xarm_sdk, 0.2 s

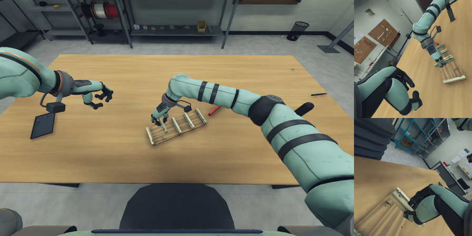R 443 74 91, 0 0 -100, -42 91 0, 8, tips 13 27 104, 18 49 105, 3 48 105. L 421 251 251, 0 -1 -100, -81 58 0, 4, tips 14 -27 91, 15 -51 92, 5 -36 62. Base. Head 0 48. Camera 145 2 578, 55 0 -83, 0 -100 0
right.set_servo_cartesian([443.2, 74.5, 90.6, -179.8, -0.1, -155.0])
right.set_gripper_position(89)
right.move_thumb(13.1, 27.2, 104.3)
right.move_index(17.8, 48.9, 104.8)
right.move_middle(3.4, 47.6, 105.5)
left.set_servo_cartesian([421.2, 251.0, 251.1, -179.8, -0.3, -125.4])
left.set_gripper_position(44)
left.move_thumb(14.4, -27.1, 90.9)
left.move_index(15.0, -51.4, 91.8)
left.move_middle(5.2, -36.4, 62.2)
base.move(0.0, 0.0, 0.0)
head.move(0.0, 48.0)

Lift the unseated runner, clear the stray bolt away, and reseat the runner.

right.set_servo_cartesian([442.3, 70.5, 93.0, -179.8, -0.2, -156.0])
right.set_gripper_position(0)
right.move_thumb(13.7, 37.2, 101.4)
right.move_index(17.7, 42.4, 103.0)
right.move_middle(3.8, 44.1, 103.8)
left.set_servo_cartesian([421.3, 249.0, 248.5, -179.8, -0.3, -125.4])
left.set_gripper_position(39)
left.move_thumb(14.5, -27.1, 90.9)
left.move_index(14.5, -51.6, 91.7)
left.move_middle(5.2, -36.5, 62.9)
base.move(0.0, -0.1, 0.0)
